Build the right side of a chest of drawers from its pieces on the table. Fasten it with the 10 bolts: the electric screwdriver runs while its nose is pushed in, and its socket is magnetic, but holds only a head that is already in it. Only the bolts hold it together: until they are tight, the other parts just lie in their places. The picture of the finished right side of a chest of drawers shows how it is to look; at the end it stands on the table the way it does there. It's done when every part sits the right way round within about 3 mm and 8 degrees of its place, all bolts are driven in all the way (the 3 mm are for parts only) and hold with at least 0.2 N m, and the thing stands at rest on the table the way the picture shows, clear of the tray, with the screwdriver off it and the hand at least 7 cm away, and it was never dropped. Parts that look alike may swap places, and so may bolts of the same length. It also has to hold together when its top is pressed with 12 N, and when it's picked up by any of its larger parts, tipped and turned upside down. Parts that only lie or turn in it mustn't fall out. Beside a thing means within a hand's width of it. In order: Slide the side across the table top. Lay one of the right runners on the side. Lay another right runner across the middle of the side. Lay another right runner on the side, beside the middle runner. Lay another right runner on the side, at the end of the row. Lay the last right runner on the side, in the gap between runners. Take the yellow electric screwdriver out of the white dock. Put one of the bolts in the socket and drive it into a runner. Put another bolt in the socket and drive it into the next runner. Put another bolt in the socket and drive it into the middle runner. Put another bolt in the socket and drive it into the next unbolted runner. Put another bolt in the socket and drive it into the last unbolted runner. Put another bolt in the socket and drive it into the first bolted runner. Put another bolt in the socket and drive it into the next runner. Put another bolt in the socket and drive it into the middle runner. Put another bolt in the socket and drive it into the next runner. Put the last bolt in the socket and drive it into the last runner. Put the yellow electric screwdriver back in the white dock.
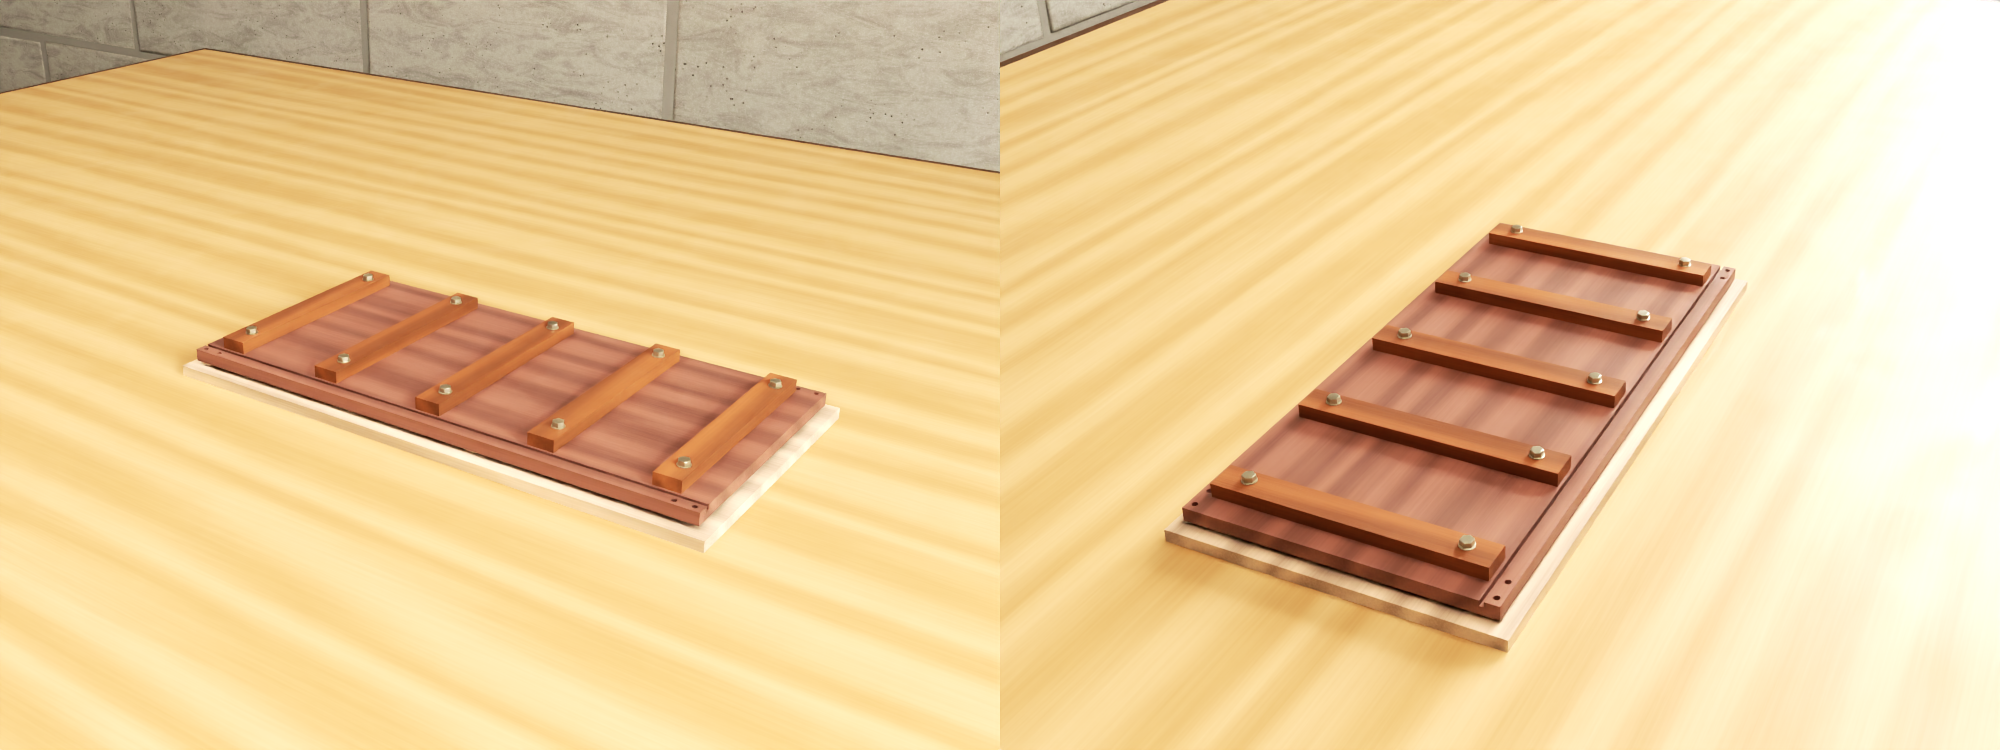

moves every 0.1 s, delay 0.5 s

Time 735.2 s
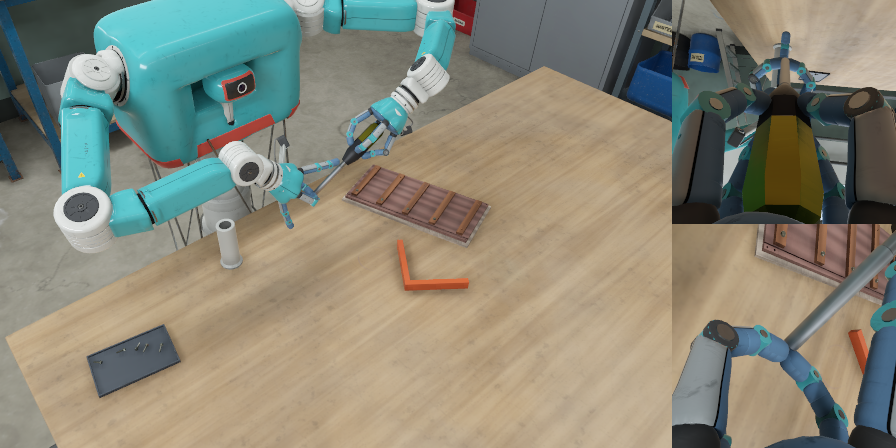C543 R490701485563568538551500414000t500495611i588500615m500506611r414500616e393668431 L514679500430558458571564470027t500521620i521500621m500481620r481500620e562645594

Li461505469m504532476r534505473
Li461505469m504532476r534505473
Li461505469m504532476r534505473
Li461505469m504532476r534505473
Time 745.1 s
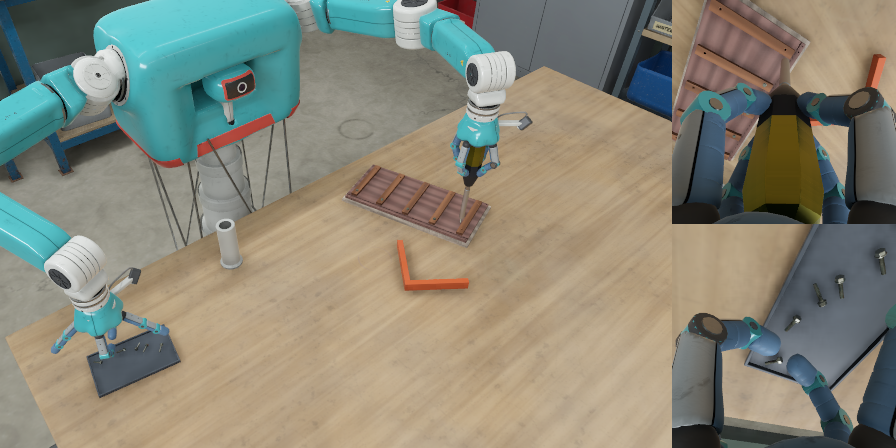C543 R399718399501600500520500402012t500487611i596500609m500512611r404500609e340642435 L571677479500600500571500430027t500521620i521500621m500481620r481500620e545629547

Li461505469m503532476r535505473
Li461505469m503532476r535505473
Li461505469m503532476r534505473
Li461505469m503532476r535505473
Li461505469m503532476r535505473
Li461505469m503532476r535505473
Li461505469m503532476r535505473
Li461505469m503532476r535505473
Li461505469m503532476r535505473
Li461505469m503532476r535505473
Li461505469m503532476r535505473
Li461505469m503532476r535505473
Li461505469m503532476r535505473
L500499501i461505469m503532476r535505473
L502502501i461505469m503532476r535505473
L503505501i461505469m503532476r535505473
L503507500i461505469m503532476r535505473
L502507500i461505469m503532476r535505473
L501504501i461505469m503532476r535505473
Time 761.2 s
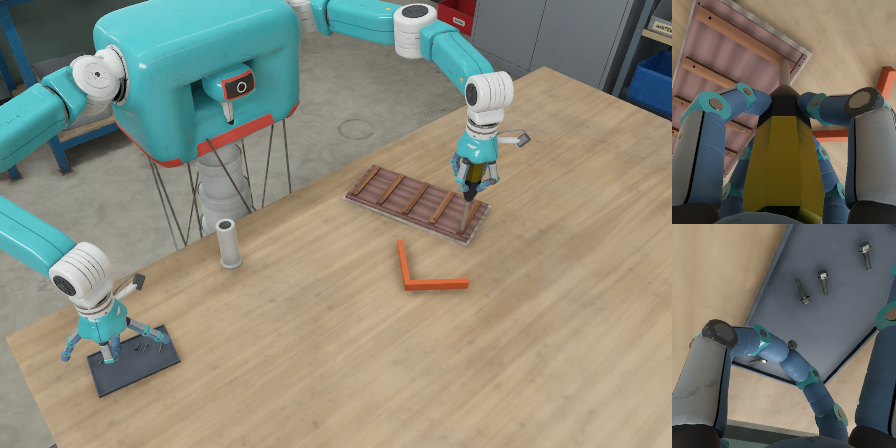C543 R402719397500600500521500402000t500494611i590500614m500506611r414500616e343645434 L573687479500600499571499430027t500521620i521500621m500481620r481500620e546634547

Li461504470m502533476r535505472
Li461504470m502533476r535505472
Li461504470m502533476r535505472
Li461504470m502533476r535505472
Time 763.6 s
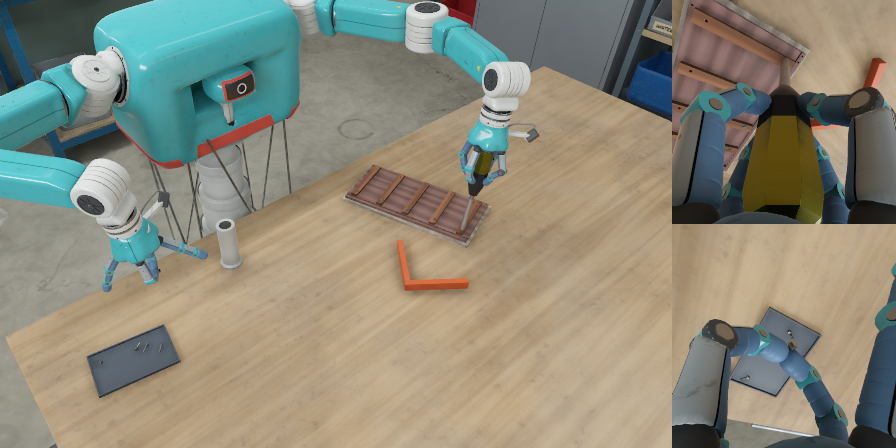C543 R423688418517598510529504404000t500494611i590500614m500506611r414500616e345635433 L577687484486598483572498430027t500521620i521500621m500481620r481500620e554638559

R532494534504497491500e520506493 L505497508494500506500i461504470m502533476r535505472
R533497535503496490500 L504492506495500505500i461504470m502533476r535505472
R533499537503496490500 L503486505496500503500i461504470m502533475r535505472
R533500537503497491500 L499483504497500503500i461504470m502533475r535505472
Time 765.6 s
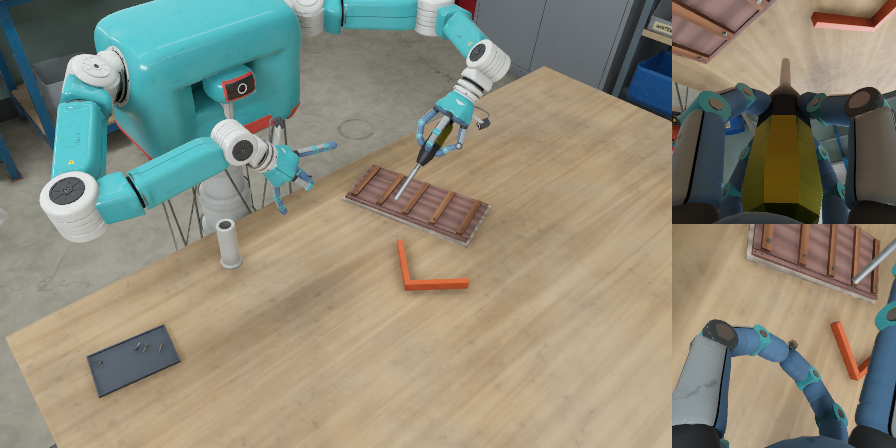C543 R489690482561570537551501414000t500495611i590500614m500506611r414500616e393660428 L551680502444573459579531447027t500521620i521500621m500481620r481500620e562643594

R500499500 L472496499502498506500i461504470m502533476r535505472
L476495495i461504470m502533476r535505472
L479495491500500501500i461504470m502533475r535505472
L482495490i461504470m502533475r535505472
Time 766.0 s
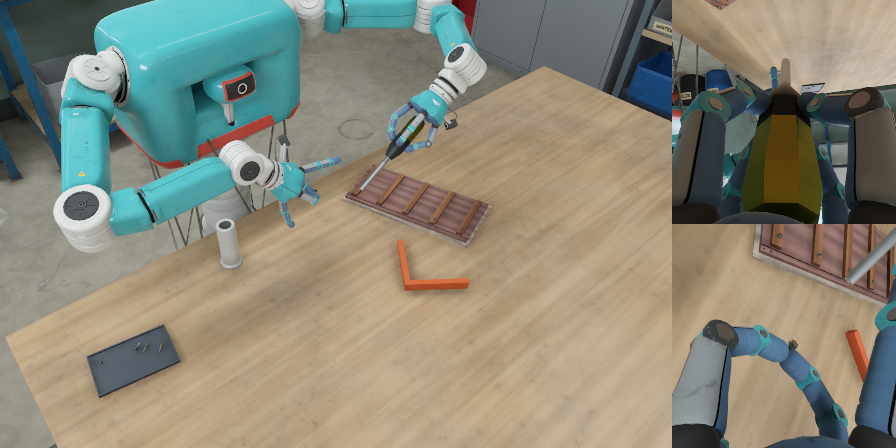C543 R491700485563568538551500414000t500495611i590500614m500506611r414500616e393668430 L536680507435564458576548456027t500521620i521500621m500482620r481500620e562644601

L486496492i461504470m502533475r535505472
L490496495i461504469m502533475r535505472
L493497497i461504469m502533475r535505472
L496497498i461504470m502533475r535505472
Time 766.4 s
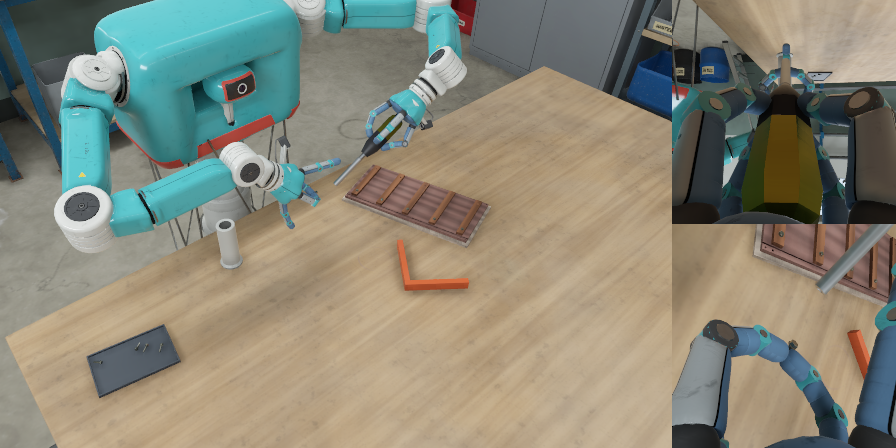C543 R491701485563568538551500414000t500495611i590500614m500506611r414500616e393668431 L524679506431559458572557460027t500521620i521500621m500482620r481500620e562645601

Li461504470m502533475r535505472
Li461504469m502533475r535505472
Li461504469m502533475r535505472
Li461504469m502533475r535505472
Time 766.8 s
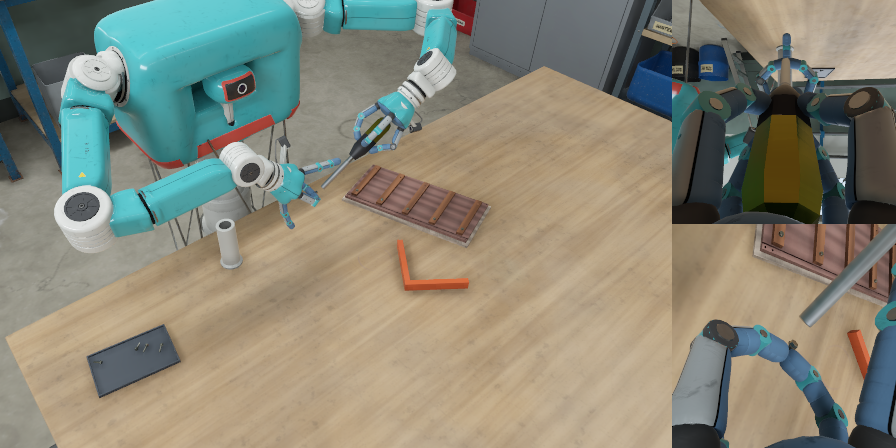C543 R491701485563568538551500414000t500495611i590500614m500506611r414500616e393668431 L518678503430558458572557460027t500521620i521500621m500482620r481500620e562645597

Li461504470m502533475r535505472
Li461504470m502533475r535505472
Li461504469m502533475r535505472
Li461504469m502533475r535505472
Li461504469m502533475r535505472
Li461504469m502533475r535505472
Li461504469m502533475r535505472
Li461504469m502533475r535505472
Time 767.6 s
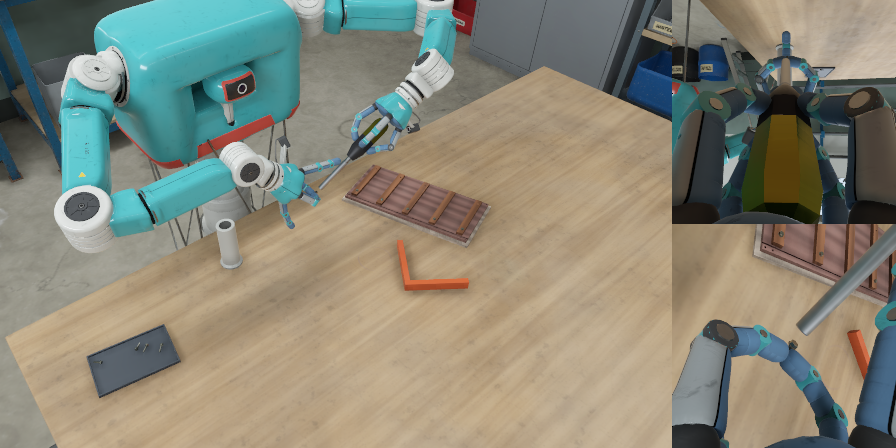C543 R491701485563568538551500414000t500495611i590500614m500506611r414500616e393668431 L517678502430558458572557460027t500521620i521500621m500482620r481500620e562645596

Li461504469m502533475r535505472
Li461504469m502533475r535505472
Li461504469m502533475r535505472
Li461504469m502533475r535505472
Li461504469m502533475r535505472
Li461504469m502533475r535505472
Li461504469m502533475r535505472
Li461504469m502533475r535505472
Li461504469m502533475r535505472
Li461504469m502533475r535505472
Li461504469m502533475r535505472
Li461504469m502533475r535505472
Li461504469m502533475r535505472
Li461504469m502533475r535505472
Li461504469m502533475r535505472
Li461504469m502533475r535505472
Li461504469m502533475r535505472
Li461504469m502533475r535505472
Li461504469m502533475r535505472
Li461504469m502533475r535505472
L499498501497503498500i461505469m502533475r535505472
L499498500490509494500i461505469m502533475r535505472
L498498499482515490500i461505469m502533475r535505472e500504498
L498497499476520486500i461505469m502533475r535505472
L497497498477519487500i461505469m502533475r535505472
R499497501 L496499498486511492500i461505469m502533475r535505472
L496501499495504497500i461504469m502533475r535505472
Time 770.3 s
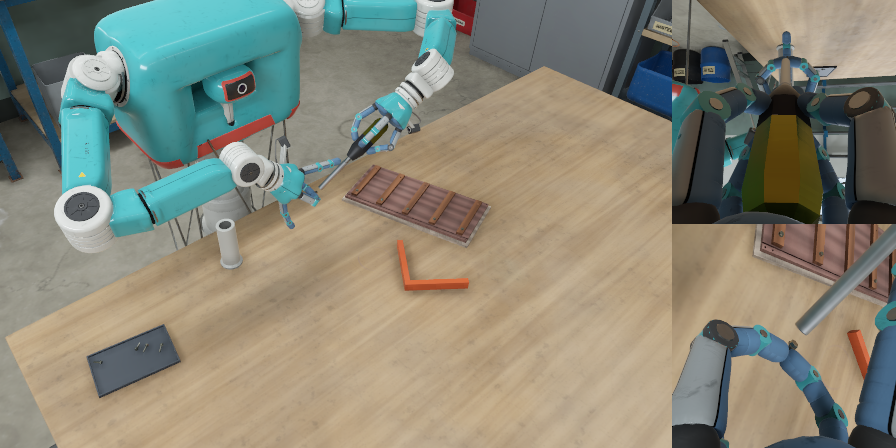C543 R491701485563568538551500414000t500495611i590500614m500506611r414500616e393668431 L517678502430558459572554456027t500521620i521500621m500482620r481500620e562646596

L497501500i461504469m502533475r535505472
L497501500499501499500i461504469m502533475r535505472
L497500500497502498500i461504469m502533475r535505472
L498499500494505496500i461504469m502533475r535505472
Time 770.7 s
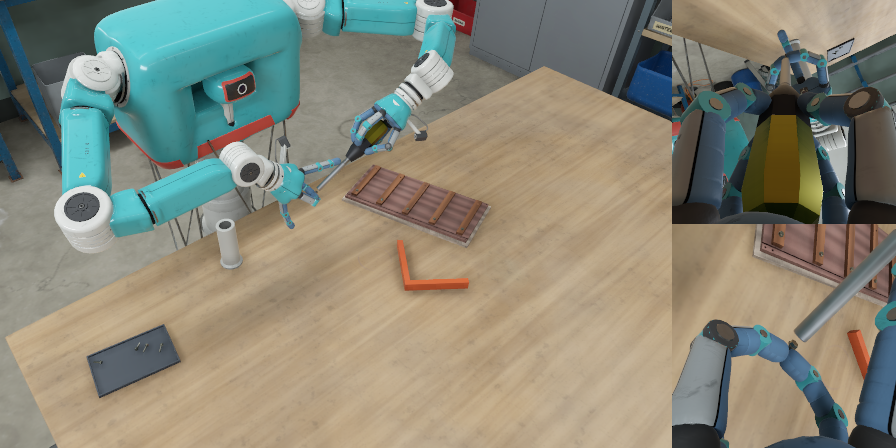C543 R491701485563568538551500414000t500495611i590500614m500506611r414500616e393668430 L516678501430558459563524426027t500521620i521500621m500482620r481500620e562648595

L499498500491508495500i461504469m502533475r535505472
L499498500492506496500i461504469m502533475r535505472
L499498500498501499500i461504469m502533475r535505472
L498498501506496503500i461504469m502533475r535505472
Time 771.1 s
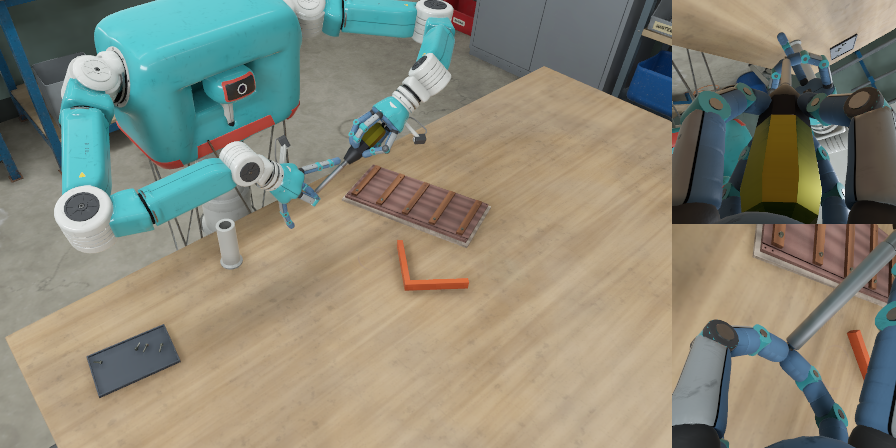C543 R491701485563568538551500414000t500494611i590500614m500505611r414500616e393668430 L515679500430558459562520424027t500521620i521500621m500482620r481500620e562650594

Rt500502498 L498498500512491507500i461504469m502533475r535505472
L499497500515487509500i461504469m502533475r535505472
L499497501515487509500i461504469m502533475r535505472
L499497501510491506500i461504469m502533475r535505472
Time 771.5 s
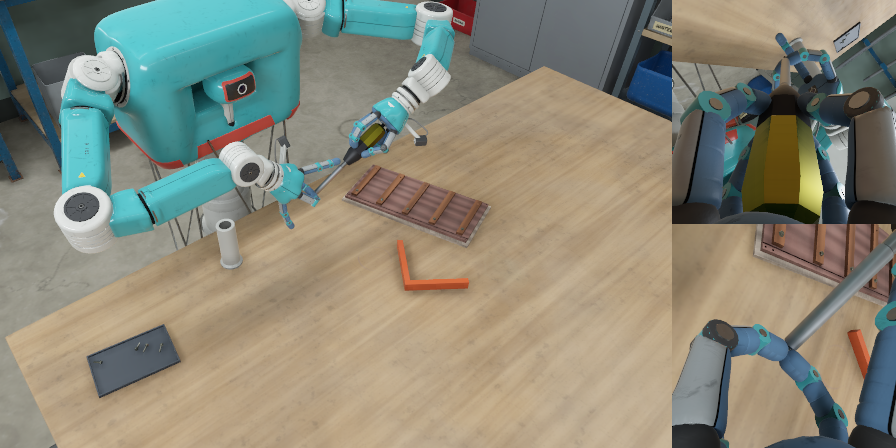C543 R491701485563568538551500414000t500494611i590500614m500505610r414500616e393668430 L515680500430558458556508418027t500521620i521500621m500481620r481500620e562651594

L499498501501499501500i461504469m502533475r535505472
L499498501493506496500i461504469m502533475r535505472
L499498501487511492500i461504469m502533475r535505472
L499498501486512491500i461504469m502533475r535505472
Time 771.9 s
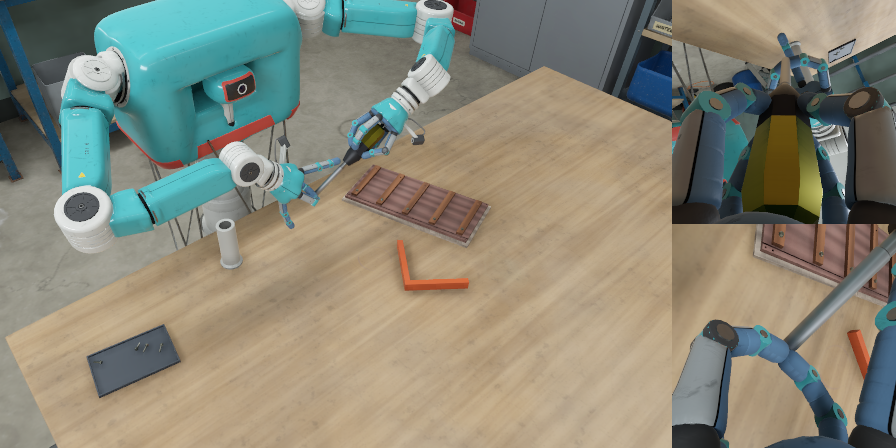C543 R491701485563568538551500414000t500495610i590500614m500504609r414500616e393668430 L514680500430558459565528430027t500521620i521500621m500481620r481500620e562650594

L499498500488510493500i461504469m502533475r535505472
L500498500492507496500i461504469m502533475r535505472
Li461504469m502533475r535505472
Li461504469m502533475r535505472
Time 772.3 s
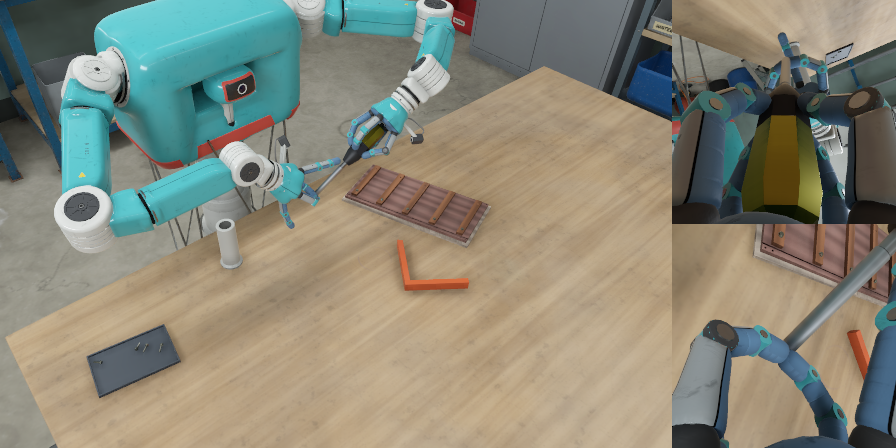C543 R491701485563568538551500414000t500495610i590500614m500504609r414500616e393668430 L514680500430558458566530431027t500521620i521500621m500482620r481500620e562649594

Li461504469m502533475r535505472
Li461504469m502533475r535505472
Li461504469m502533475r535505472
Li461504469m502533475r535505472
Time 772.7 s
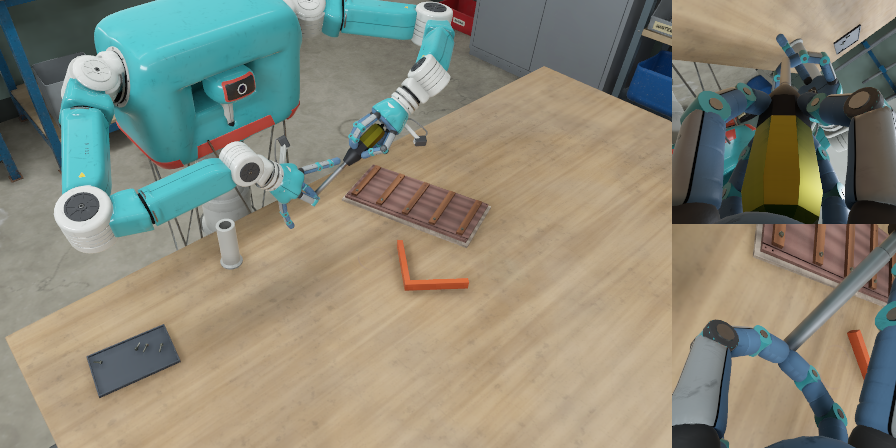C543 R491701485563568538551500414000t500495610i590500614m500504609r414500616e393668430 L515680500430558459556510418027t500521620i521500621m500481620r481500620e562651594

Li461504469m502533475r535505472
Li461504469m502533475r535505472
Li461504469m502533475r535505472
Li461504469m502533475r535505472
Li461504469m502533475r535505472
Li461504469m502533475r535505472
Li461504469m502533475r535505472
Li461504469m502533475r535505472
L499497501i461504469m502533475r535505472
L501496502i461504469m502533475r535505472
L502495502i461504469m502533475r535505472
L503494503i461504469m502533475r535505472
L504494504i461504469m502533475r535505472
L505493504i461504469m502533475r535505472
L506494504i461504469m502533475r535505472
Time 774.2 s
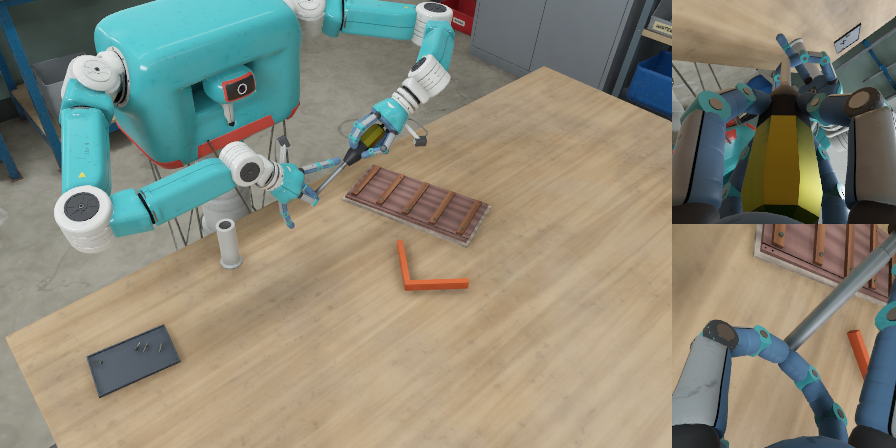C543 R491701485563568538551500414000t500495610i590500614m500504609r414500616e393668430 L515680500430558459556510418027t500521620i521500621m500481620r481500620e562651594

R499499500 L505494504i461504469m502533475r535505472
L503496503i461504469m502533475r535505472
Li461504469m502533475r535505472
Li461504469m502533475r535505472
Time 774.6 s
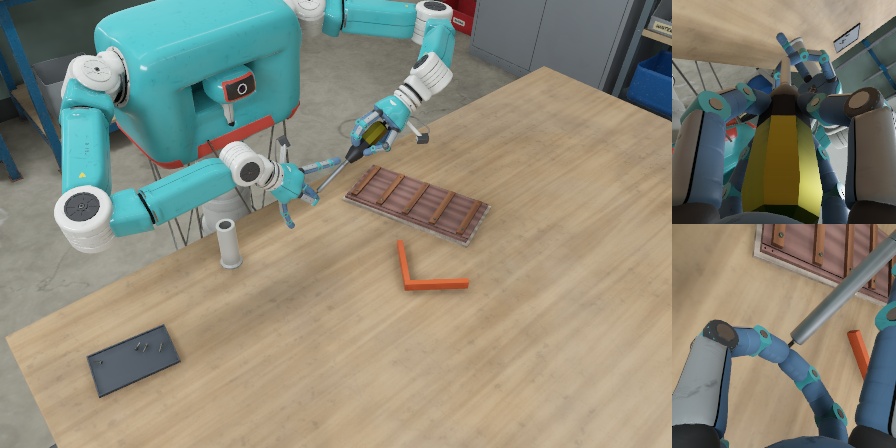C543 R491700485563568538551500414000t500495610i590500614m500504609r414500616e393668430 L516679501430558459556510418027t500521620i521500621m500481620r481500620e562651595

R500498501 Li461504469m502533475r535505472
Li461504469m502533475r535505472
Li461504469m502533475r535505472
Li461504469m502533475r535505472
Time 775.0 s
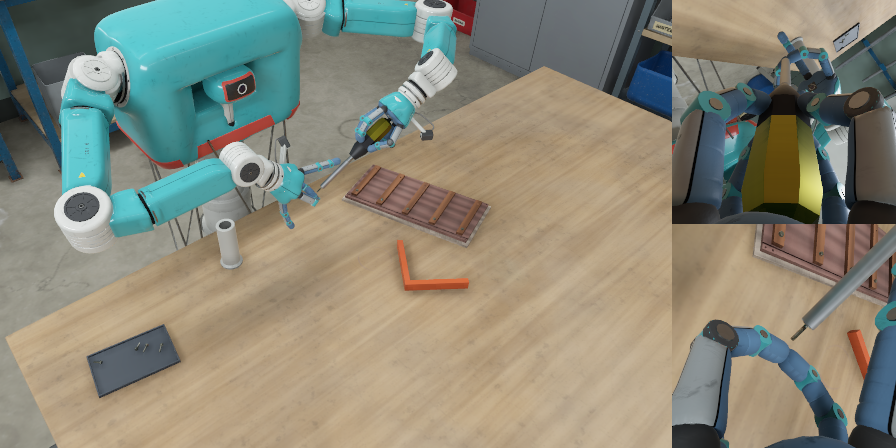C543 R491701485563568538551500414000t500495610i590500614m500504609r414500616e393668430 L518677502430558459556510418027t500521620i521500621m500481620r481500620e562650596

Li461504469m502533475r535505472
Li461504469m502533475r535505472
Li461504469m502533475r535505472
Li461504469m502533474r535505472
Li461504469m502533474r535505472
Li461504469m502533475r535505472
Li461504469m502533475r535505472
Li461504469m502533475r535505472
Li461504469m502533475r535505472
Li461504469m502533475r535505472
Li461504469m502533475r535505472
Li461504469m502533475r535505472
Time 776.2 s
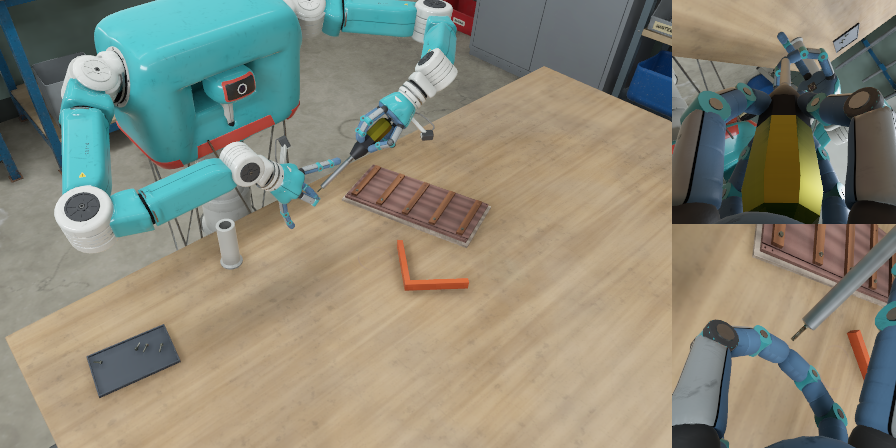C543 R491701485563568538551500414000t500495610i590500614m500504609r414500616e394668430 L518677502430558459556510418027t500521620i521500621m500482620r481500620e562650596

Li461504469m502533475r535505472
Li461504469m502533475r535505472
Li461504469m502533475r535505472
Li461504469m502533475r535505472
Li461504469m502533475r535505472
Li461504469m502533475r535505472
Li461504469m502533475r535505472
Li461504469m502533475r535505472
Li461504469m502533475r535505472
Li461504469m502533475r535505472
Li461504469m502533475r535505472
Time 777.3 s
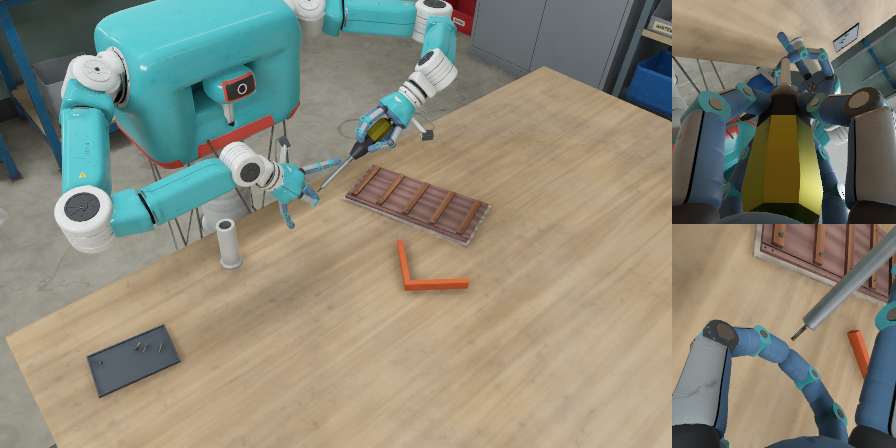C543 R491701485563568538551500414000t500495610i590500614m500504609r414500616e394668430 L518677502430558459556510418027t500521620i521500621m500482620r481500620e562650596

Li461504469m502533475r535505472
Li461504469m502533475r535505472
Li461504469m502533475r535505472
Li461504469m502533475r535505472
Li461504469m502533475r535505472
Li461504469m502533475r535505472
Li461504469m502533475r535505472
Li461504469m502533475r535505472
Li461504469m502533475r535505472
Li461504469m502533475r535505472
R497495499 L501497502i461504469m502533475r535505472
R493490498 L502497503i461504469m502533475r535505472
R491480496t500499500i501500499m500501500r498500499 L505497504i461504469m502533475r535505472
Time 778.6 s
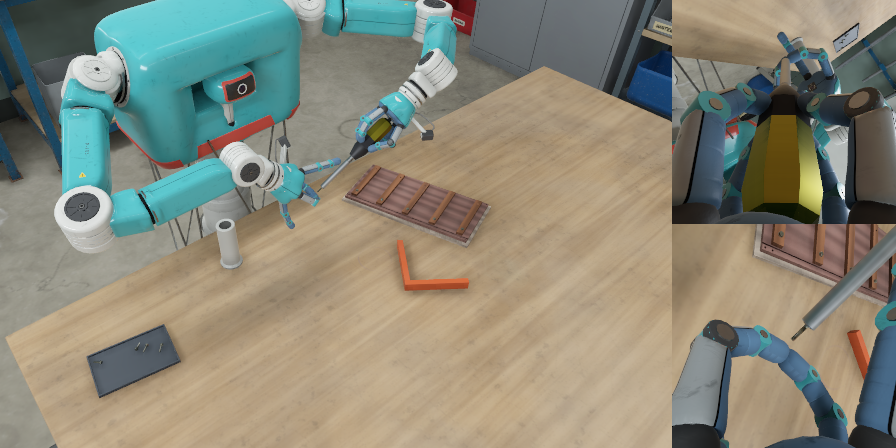C543 R491701485563568538551500414000t500495610i590500614m500504609r414500616e394668430 L518677502430558459556510418027t500521620i521500621m500482620r481500620e562650596

R490471494500500501500t500496501i504500497m500504501r496500497 L508497506i461504469m502533475r535505472
R490461493500501502500t500493501m500508502r494500496 L510497508500500499500i461504469m502533475r535505472
R490454494500502502500r494500496 L510497510i461504469m502533474r535505472
R487456492501503503500t500496500i503500497 L508496511502500497500i461504469m502533474r535505472
R483464487502504505500i503500497r496500497 L506496512504499495500i461504469m502533475r535505472
R476475479503506508500i503500497r497500497 L502494513506499492500i461504469m502533475r535505472
